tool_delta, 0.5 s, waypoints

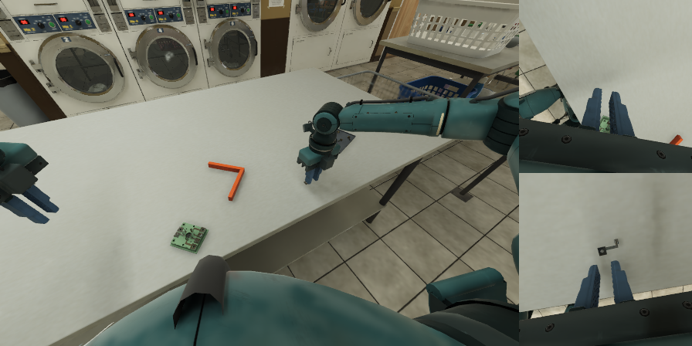R 165 453 418, 0 100 0, 87 0 49, 18. L -399 311 200, 0 100 0, 8 0 100, 13. Base. Head -12 46. Camera 494, 0 72 70, 100 0 0

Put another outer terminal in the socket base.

R507498522500500500500 L500500500 B500500500
